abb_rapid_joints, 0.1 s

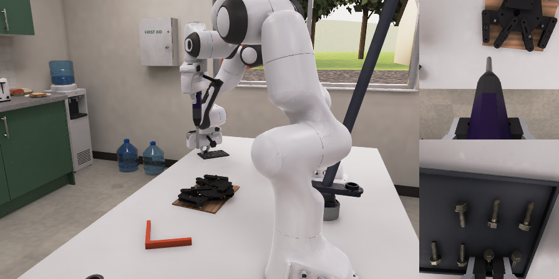R joints 2 38 -14 119 20 25 14, 617 -492 15, 0 0 -100, 66 75 0, 6. L joints 38 17 10 93 -3 71 49, 504 -113 355, 0 0 -100, 0 100 0, 34. Camera 17 1080 545, 33 -91 -26, -94 -34 -1
T_ROB_R: MoveAbsJ [2.2,37.5,-14.0,119.3,20.1,25.4,14.2], vmax, fine, tool0;
T_ROB_R: g_MoveTo 6.2;
T_ROB_L: MoveAbsJ [38.1,17.1,10.1,92.5,-3.2,70.6,49.0], vmax, fine, tool0;
T_ROB_L: g_MoveTo 33.6;

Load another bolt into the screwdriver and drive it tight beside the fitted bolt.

T_ROB_R: MoveAbsJ [2.2,37.6,-13.9,119.3,20.1,25.3,14.2], vmax, fine, tool0;
T_ROB_R: g_MoveTo 3.1;
T_ROB_L: MoveAbsJ [38.1,17.1,10.1,92.4,-3.2,70.7,49.0], vmax, fine, tool0;
T_ROB_L: g_MoveTo 23.9;
